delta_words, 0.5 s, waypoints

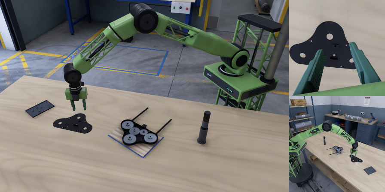R -375 850 1045, 0 100 0, 99 0 10, 50. Base. Camera 923, 0 59 81, 100 0 0

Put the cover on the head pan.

R left 2 down 1 near 4 cw 6 close 31 B500500500
